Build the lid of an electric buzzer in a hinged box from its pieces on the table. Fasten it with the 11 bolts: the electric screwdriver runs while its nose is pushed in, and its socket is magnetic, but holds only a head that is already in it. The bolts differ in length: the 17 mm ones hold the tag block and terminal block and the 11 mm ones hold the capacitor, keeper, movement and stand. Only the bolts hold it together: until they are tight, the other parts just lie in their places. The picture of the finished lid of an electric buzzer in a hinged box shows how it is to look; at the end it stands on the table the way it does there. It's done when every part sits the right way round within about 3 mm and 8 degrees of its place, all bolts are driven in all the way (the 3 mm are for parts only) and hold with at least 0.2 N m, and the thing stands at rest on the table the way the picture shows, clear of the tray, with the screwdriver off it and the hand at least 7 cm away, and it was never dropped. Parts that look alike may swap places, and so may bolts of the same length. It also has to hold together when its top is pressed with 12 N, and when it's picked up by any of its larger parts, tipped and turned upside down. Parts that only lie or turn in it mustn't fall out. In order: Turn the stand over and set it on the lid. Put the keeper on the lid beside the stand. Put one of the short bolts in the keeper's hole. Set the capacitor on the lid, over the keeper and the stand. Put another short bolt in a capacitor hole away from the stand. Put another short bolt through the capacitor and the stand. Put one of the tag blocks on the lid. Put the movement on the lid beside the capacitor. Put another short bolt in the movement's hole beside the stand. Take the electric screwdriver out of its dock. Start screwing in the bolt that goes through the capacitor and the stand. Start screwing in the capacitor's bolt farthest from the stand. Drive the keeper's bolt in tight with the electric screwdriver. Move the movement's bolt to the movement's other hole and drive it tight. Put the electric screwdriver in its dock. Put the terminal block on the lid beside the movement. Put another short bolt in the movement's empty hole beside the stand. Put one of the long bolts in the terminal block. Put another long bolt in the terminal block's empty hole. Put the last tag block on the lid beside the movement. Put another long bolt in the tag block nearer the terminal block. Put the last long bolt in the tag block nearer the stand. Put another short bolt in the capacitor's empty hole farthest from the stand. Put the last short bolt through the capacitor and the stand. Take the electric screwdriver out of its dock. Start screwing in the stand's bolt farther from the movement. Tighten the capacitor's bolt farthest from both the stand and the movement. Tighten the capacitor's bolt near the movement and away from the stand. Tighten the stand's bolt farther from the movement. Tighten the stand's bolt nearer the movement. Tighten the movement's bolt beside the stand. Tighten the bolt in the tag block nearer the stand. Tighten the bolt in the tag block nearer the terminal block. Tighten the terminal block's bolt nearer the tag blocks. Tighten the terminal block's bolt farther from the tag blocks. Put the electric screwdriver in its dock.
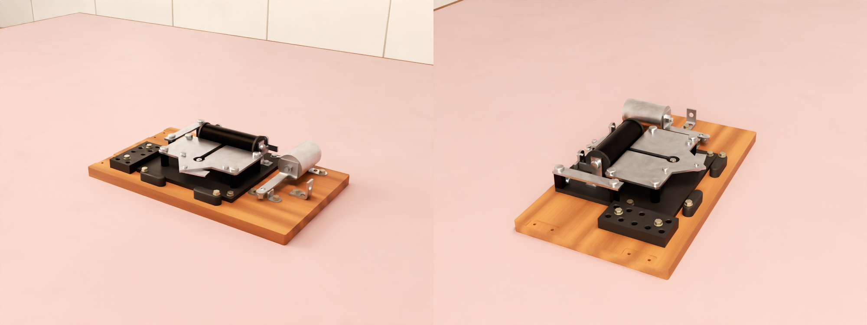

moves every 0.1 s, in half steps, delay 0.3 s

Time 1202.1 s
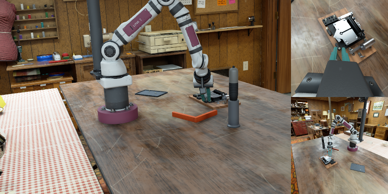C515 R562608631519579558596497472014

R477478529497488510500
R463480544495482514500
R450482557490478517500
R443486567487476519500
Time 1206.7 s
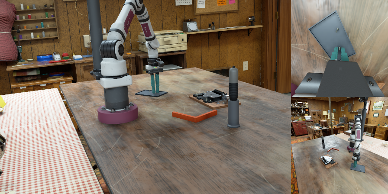C515 R507612698501600501594499534010

hold
hold
R500500500500500500496
hold
hold
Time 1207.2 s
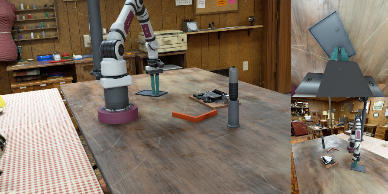C515 R507613698501600501594499534010

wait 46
R500496500
R502490499
R502488499500494500500
R501492502500484500500
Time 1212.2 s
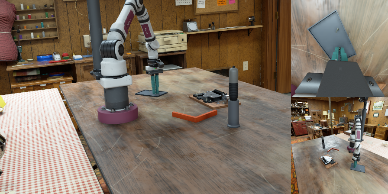C515 R507613698501600501594499534006

R501496502500474500500
R501498502500466500500
R501498502500464500500
R501500502500464500500
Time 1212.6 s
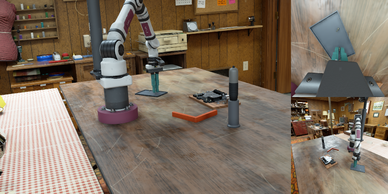C515 R507611698501600501592499539006

R503500500500464500500
R503502500500466500500
R503506500500476500500
R500510500500488500500
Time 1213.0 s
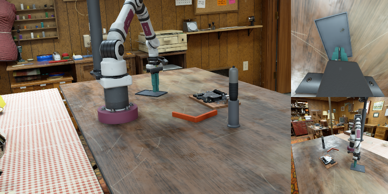C515 R508610698501600501579499561006

R500510500
R501508502
R501504502
R500502500500500500504
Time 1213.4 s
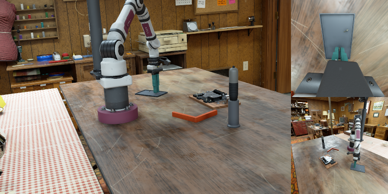C515 R508612698500600501567499575006

hold
hold
hold
hold
